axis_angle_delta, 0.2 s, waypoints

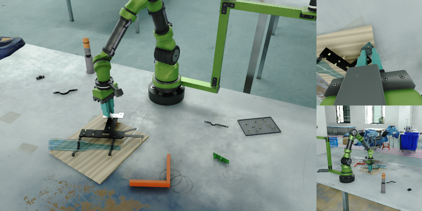R 278 -140 54, 1 2 -100, -98 18 -1, 17. Camera 1054 430 787, -73 -33 -60, -41 91 0

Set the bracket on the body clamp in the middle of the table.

position: 0.0 0.0 -0.1; rotation: 0.43 -0.90 0.00 0.2; gripper: 3.2
